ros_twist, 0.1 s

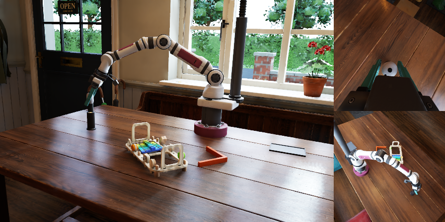R 306 -547 142, 21 -37 -90, -87 -49 0, 48. Camera 1375 488 471, -85 -46 -24, -49 87 3

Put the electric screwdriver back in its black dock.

twist: {linear: {x: 0.000, y: 0.000, z: 0.000}, angular: {x: 0.00, y: 0.00, z: 0.00}}
gripper: {position: 0.060}
